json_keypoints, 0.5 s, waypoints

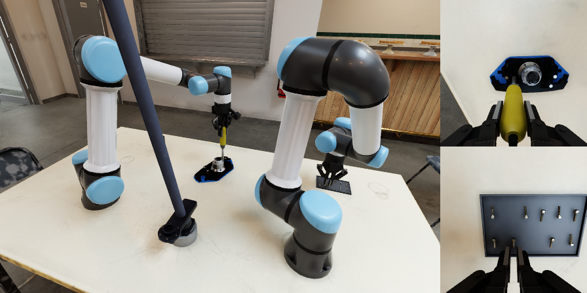R 466 -497 42, 0 0 -100, -2 -100 0, 8. L 471 14 206, 2 -1 -100, -94 34 -2, 29. Camera -506 -309 682, 83 28 -48, 33 -94 1
{"right": {"points": [466.2, -497.3, 162.0, 466.0, -483.4, 42.0, 465.4, -511.4, 42.0]}, "left": {"points": [469.1, 15.5, 325.7, 447.9, 22.1, 205.3, 494.0, 5.4, 206.2]}}

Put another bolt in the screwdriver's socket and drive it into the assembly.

{"right": {"points": [466.2, -497.3, 162.1, 466.0, -482.9, 42.0, 465.4, -511.9, 42.1]}, "left": {"points": [469.1, 15.5, 322.3, 452.4, 20.5, 201.9, 489.6, 6.9, 202.7]}}
